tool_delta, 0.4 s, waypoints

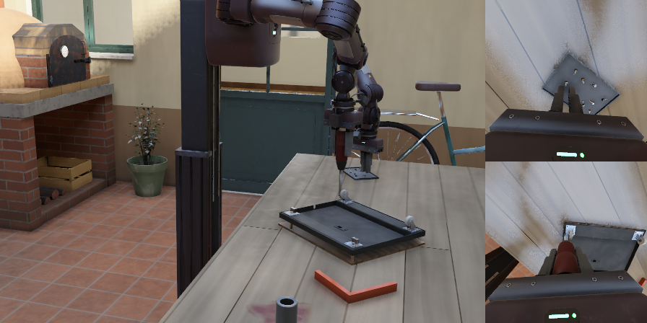R 302 409 1664, 2 100 -3, 67 -3 -74, 35. L 469 578 2067, 2 100 1, -72 1 70, 9. Base. Camera 1367, 0 26 97, 100 -1 0

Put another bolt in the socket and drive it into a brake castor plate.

R499501502500501499465 L500500505501499503501 B500500500
